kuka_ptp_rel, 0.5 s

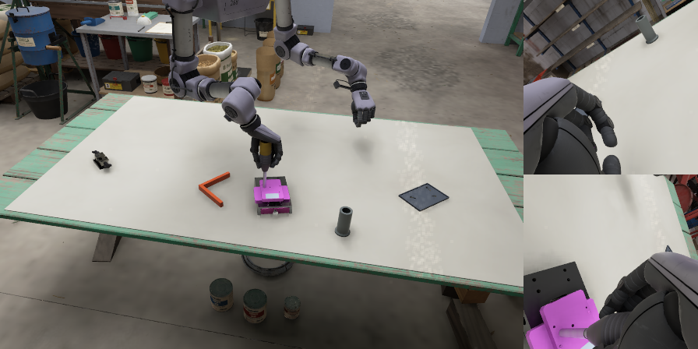R joints -16 -3 122 20 -84 -77, 345 -213 154, 21 -23 -95, 32 94 -15, 24, tips 14 25 124, 22 64 125, 5 64 125, -12 59 122, -31 59 109. L joints -10 18 104 49 -56 -44, 421 270 122, 13 -11 -99, -76 63 -17, 1, tips 16 -35 108, 22 -58 109, 5 -44 74, -11 -40 66, -27 -38 59. Torso joints 605. Base. Camera 986 -999 827, -52 63 -58, 76 65 1

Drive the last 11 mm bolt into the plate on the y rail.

R: PTP_REL {A1 -0.08, A2 -0.03, A3 0.27, A4 0.09, A5 0.17, A6 0.07}
R: GRIP(8.8)
L: GRIP(1.2)
